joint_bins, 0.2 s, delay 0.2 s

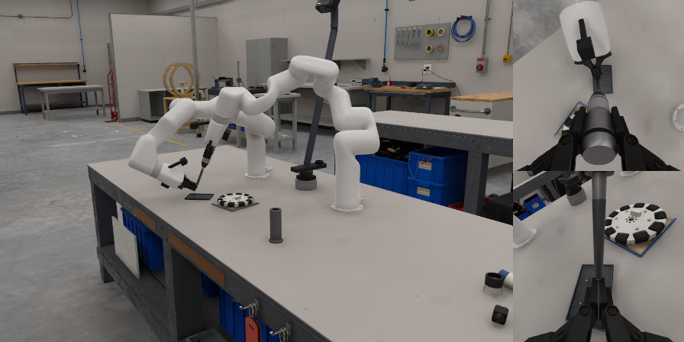R joints 5 60 4 62 24 111 -132, 511 -157 825, -81 32 -50, 50 81 -30, 2. L joints 117 42 -92 116 72 62 -46, 462 -65 987, 14 -44 -89, -69 -69 23, 34. Camera 1299 1582 1344, -53 -82 -24, -84 55 -2

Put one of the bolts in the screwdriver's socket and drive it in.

137 107 124 151 117 106 125 0 128 128 128 128 128 128 128 1
